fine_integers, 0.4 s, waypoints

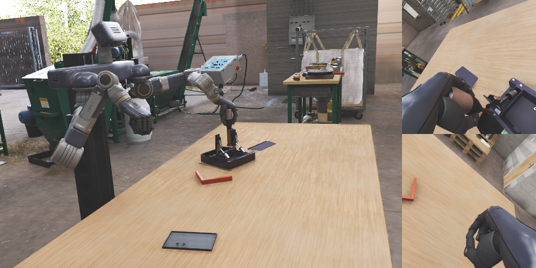R 383 -320 256, -1 1 -100, 100 0 -1, 0, tips 16 44 106, 19 50 107, 6 43 71, -10 41 63, -21 39 58. L 525 261 185, 0 0 -100, -64 -77 0, 28, tips 15 -26 124, 23 -69 125, 6 -69 125, -10 -43 56, -22 -42 51. Base. Camera 1099 -1510 580, -37 90 -23, 93 36 -6
38316,-32023,25561,-22178,-22139,-12,0,1558,4382,10637,1943,5013,10748,646,4312,7127,-988,4062,6337,-2125,3902,5778,52487,26101,18484,-29498,10741,24,2753,1536,-2614,12383,2343,-6878,12515,608,-6857,12451,-993,-4318,5583,-2172,-4158,5111,0,0,0

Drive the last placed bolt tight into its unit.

38305,-32022,25565,-22179,-22142,-15,0,1776,4603,10528,1972,4819,10643,618,4339,7097,-992,4047,6270,-2117,3901,5788,52296,26088,17416,-29499,10720,23,1253,1732,-4408,11826,2213,-6007,12281,598,-6265,12254,-1005,-4345,5560,-2105,-4073,5194,8,-25,-4
